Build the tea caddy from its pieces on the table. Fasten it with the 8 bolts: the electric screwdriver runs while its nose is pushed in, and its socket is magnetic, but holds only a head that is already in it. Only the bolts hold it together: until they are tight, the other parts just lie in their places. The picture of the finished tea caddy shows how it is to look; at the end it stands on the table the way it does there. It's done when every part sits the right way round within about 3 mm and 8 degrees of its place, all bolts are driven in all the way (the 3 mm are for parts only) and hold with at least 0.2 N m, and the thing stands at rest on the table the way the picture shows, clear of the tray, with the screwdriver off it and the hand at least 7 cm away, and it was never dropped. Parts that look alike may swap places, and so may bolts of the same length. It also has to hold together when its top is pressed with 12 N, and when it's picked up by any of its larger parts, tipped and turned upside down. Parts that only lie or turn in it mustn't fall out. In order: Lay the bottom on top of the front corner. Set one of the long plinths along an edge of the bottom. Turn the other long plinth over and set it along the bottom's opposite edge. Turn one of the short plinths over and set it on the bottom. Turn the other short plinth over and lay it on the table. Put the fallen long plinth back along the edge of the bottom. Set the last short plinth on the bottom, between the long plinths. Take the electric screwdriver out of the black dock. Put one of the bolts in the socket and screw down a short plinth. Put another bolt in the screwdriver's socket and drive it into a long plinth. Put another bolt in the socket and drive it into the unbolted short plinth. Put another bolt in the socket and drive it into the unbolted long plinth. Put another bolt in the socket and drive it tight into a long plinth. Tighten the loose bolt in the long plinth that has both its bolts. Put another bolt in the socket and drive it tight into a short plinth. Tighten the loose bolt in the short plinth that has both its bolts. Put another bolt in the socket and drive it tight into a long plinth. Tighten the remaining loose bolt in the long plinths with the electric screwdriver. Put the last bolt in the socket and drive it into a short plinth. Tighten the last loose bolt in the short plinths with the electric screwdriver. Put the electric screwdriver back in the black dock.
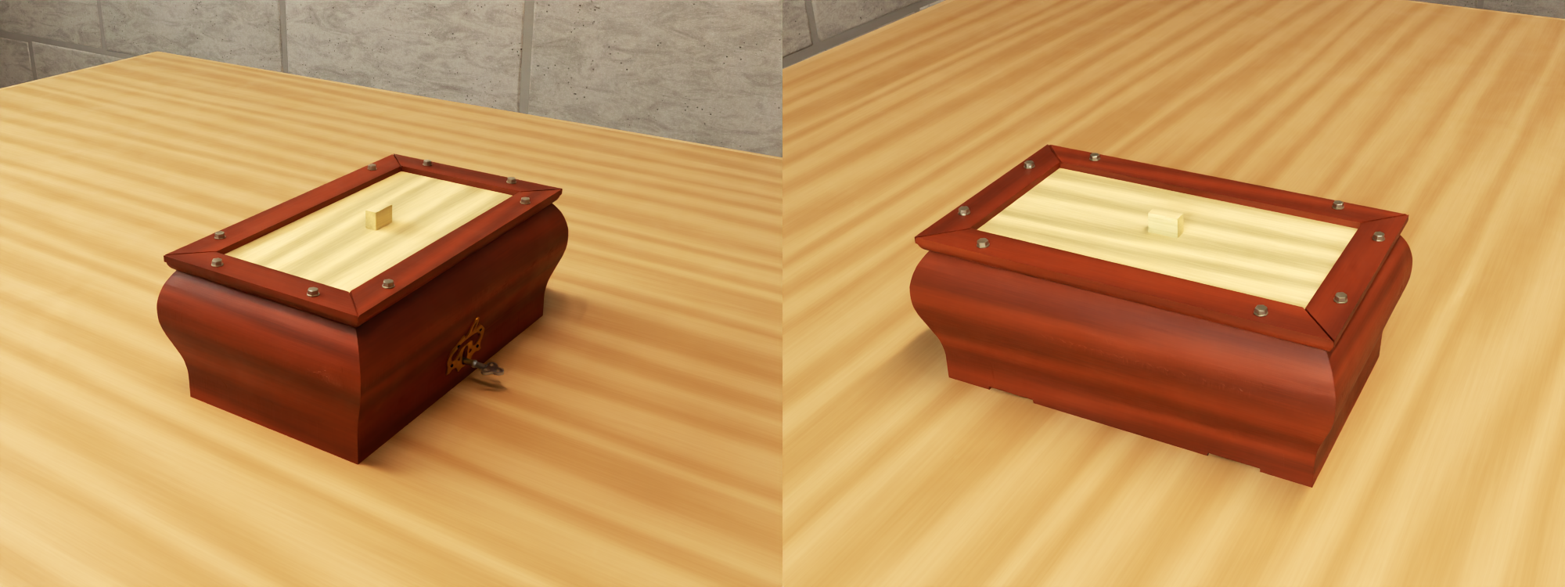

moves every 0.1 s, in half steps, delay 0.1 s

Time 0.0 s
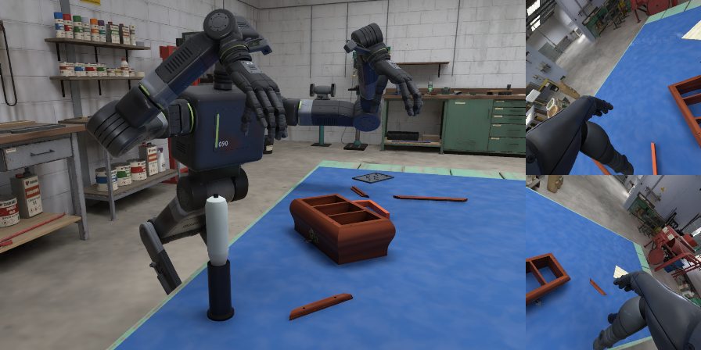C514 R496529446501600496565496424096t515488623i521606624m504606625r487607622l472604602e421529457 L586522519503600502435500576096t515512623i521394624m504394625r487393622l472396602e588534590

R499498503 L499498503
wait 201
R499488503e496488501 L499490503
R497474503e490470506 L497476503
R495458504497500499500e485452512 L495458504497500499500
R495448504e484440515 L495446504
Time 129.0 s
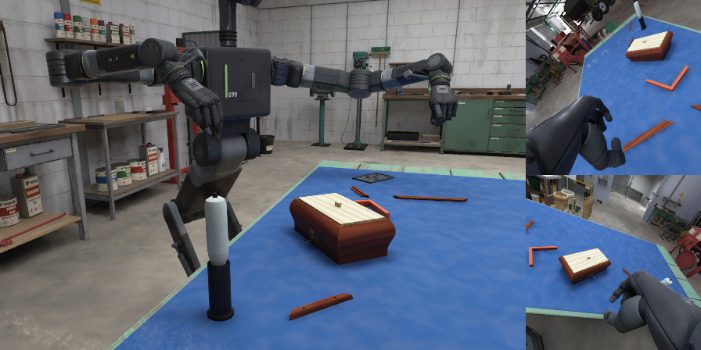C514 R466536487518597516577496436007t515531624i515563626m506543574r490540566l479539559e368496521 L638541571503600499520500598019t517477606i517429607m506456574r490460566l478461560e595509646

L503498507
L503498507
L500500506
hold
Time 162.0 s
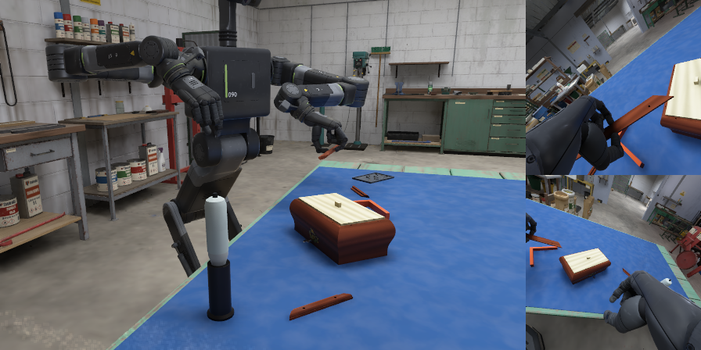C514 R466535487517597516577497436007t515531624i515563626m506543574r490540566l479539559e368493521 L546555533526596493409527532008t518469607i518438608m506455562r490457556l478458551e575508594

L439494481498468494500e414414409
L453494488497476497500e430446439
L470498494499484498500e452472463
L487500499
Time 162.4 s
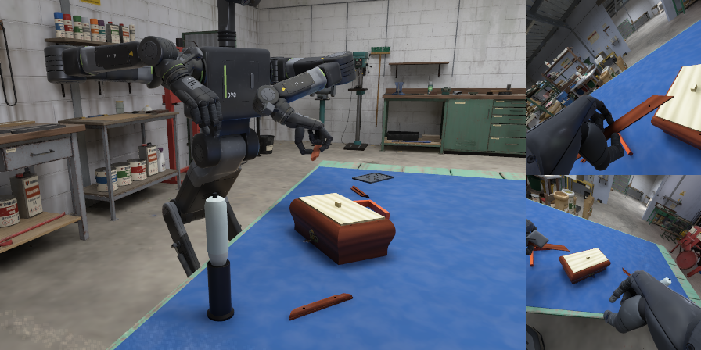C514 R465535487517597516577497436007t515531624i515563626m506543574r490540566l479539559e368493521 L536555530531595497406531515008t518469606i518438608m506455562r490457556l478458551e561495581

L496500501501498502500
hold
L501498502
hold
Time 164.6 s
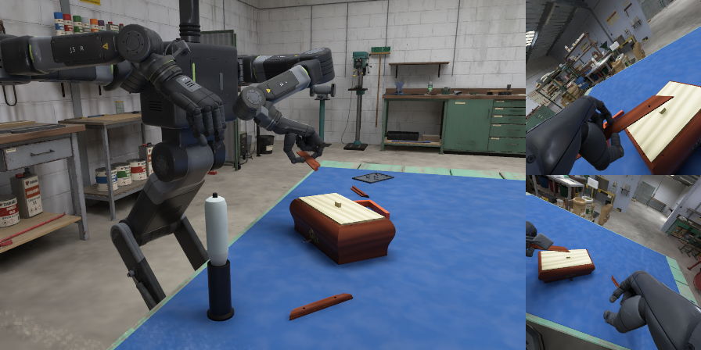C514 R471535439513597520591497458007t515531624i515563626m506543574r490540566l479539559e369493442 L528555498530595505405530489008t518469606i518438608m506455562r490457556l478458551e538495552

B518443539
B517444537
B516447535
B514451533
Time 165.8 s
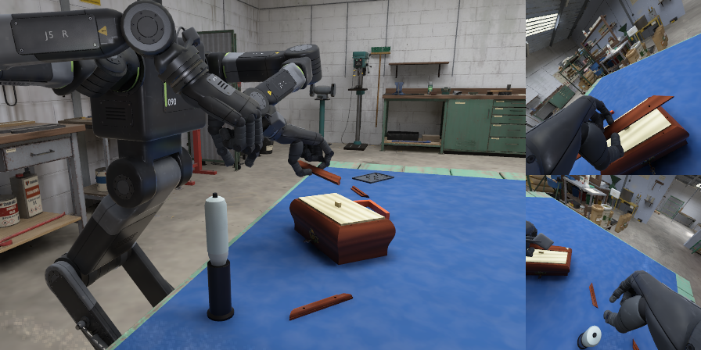C514 R488535397507597523598497481007t515531624i515563626m506543574r490540566l479539559e387494379 L529555468527595512411530467008t518469606i518438608m506455562r490457556l478458551e526495525

hold
hold
hold
hold
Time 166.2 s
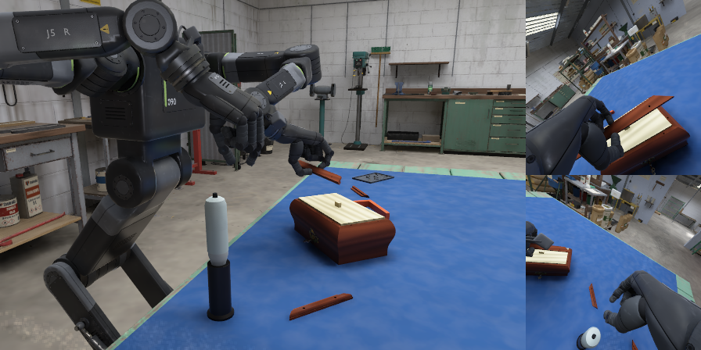C514 R488535398507597522598497481007t515531624i515563626m506543574r490540566l479539559e387493379 L529555469527595512411530466008t518469606i518438608m506455562r490457556l478458551e526495524

hold
hold
hold
hold
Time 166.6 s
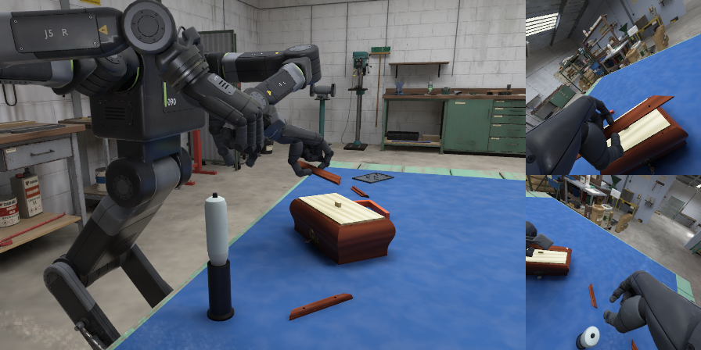C514 R488535397507597522598497481007t515531624i515563626m506543574r490540566l479539559e387493379 L529555468528595512411530466008t518469606i518438608m506455562r490457556l478458551e526495524

hold
hold
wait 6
L501500502498500505500
L501504504497500510500
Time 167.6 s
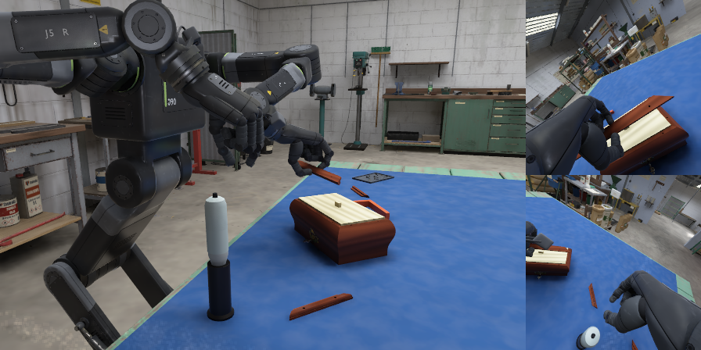C514 R488535397507597522598497481007t515531624i515563626m506543574r490540566l479539559e387493379 L529555468526596512410529466008t518469606i518438608m506455562r490457556l478458551e526495525

L502512506493500515500e508496516
L503520507491500521500e510488522
L502530510494500517500
L500540511498500507500
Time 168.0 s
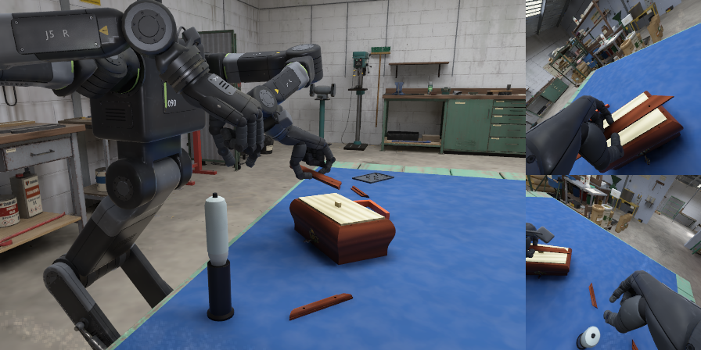C514 R488535397507597522598497481007t515531624i515563626m506543574r490540566l479539559e387494379 L530559469515599507408517465008t518469606i518438608m506455562r490457556l478458551e528494529

L499552513503500490500
L499556513507500478500e486554475
L497546510508500477500e485558478
L496534506507500485500
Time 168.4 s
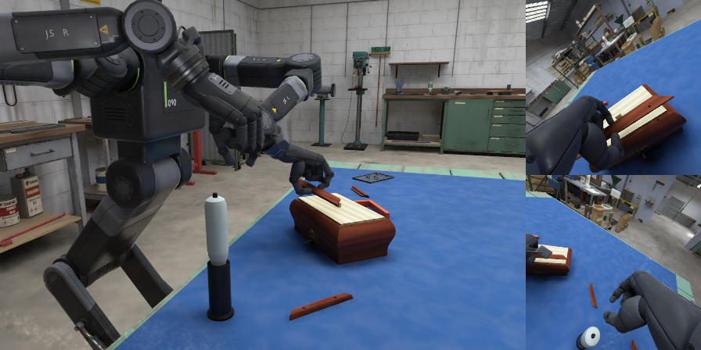C514 R488535397507597522598497481007t515531624i515563626m506543574r490540566l479539559e387493379 L529570471525596511410527466008t518469606i518438608m506455562r490457556l478458551e527504526

L498518505
hold
L499498503499500498500
hold
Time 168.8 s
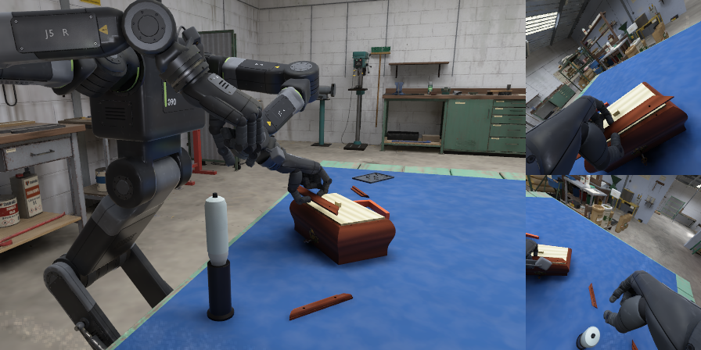C514 R488535397507597522598497481007t515531624i515563626m506543574r490540566l479539559e387493379 L529573472528595513411531466008t518469606i518438608m506455562r490457556l478458551e526506524

hold
L501498502
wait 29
Lt499498498
L501502502
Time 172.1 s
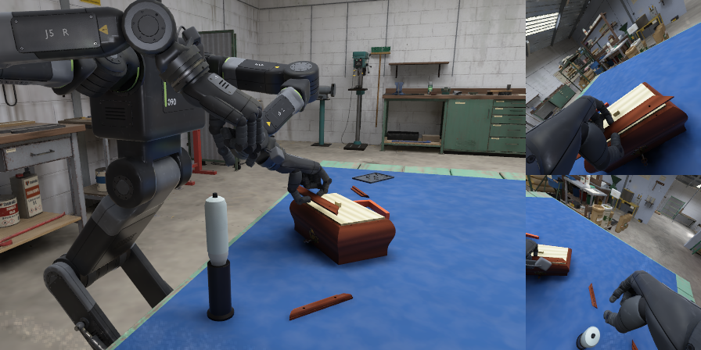C514 R488535397507597522598497481007t515531624i515563626m506543574r490540566l479539559e387493379 L529573471529595513411531467008t518469606i518438608m506455562r490457556l478458551e526506524

L503512501499500503500
L503520503498502505500t500498499
L503522503
L503518503497500503500
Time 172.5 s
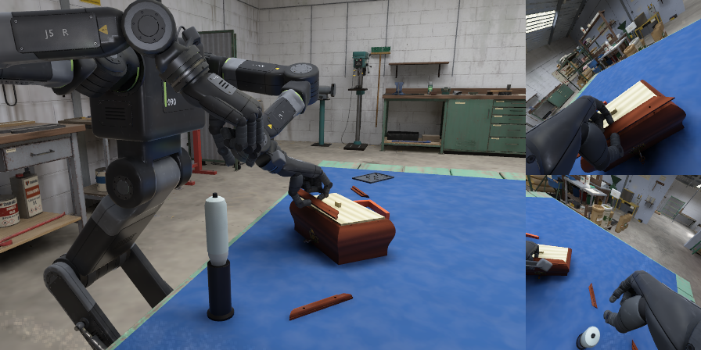C514 R488535397507597522598497481007t515531624i515563626m506543574r490540566l479539559e387493379 L530576472527596512410529467008t518469606i518438608m506455562r490457556l478458551e526508525

L501510502498500501500
hold
hold
hold
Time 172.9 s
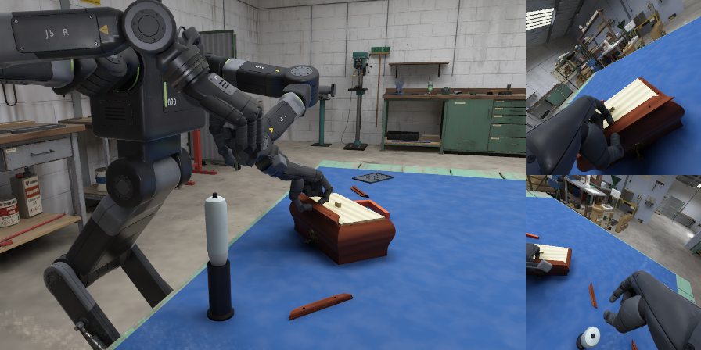C514 R488535397507597522598497481007t515531624i515563626m506543574r490540566l479539559e387493379 L530578472526596511410528467008t518469607i518438608m506455562r490457556l478458551e526509526

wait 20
L501500502
L501502502
L501504502498500501500
L501504502
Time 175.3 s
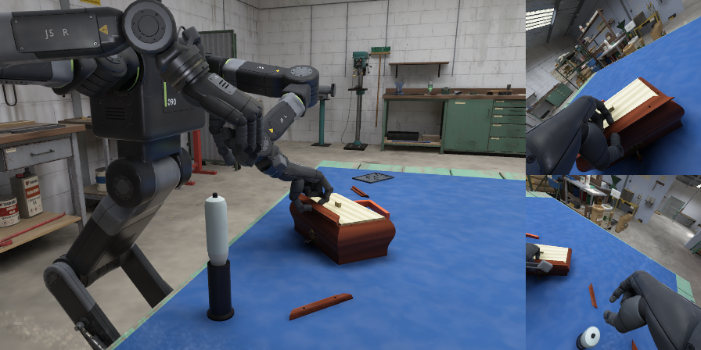C514 R488535397507597522598497481007t515531624i515563626m506543574r490540566l479539559e387493379 L530578471526596511410528467008t518469607i518438608m506455562r490457556l478458551e526510526

L501504502
L501506502499500498500
L498508501
L498508501e496518501
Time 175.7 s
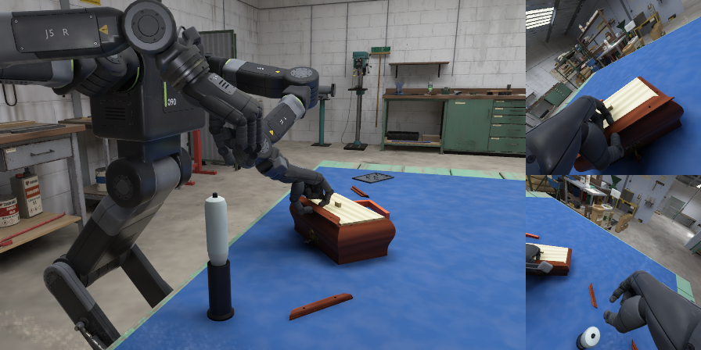C514 R488535397507597522598497481007t515531624i515563626m506543574r490540566l479539559e387493379 L530580471527596510410529466008t518469607i518438608m506455562r490457556l478458551e525511525

L498506501
L499498503e499498496
hold
hold
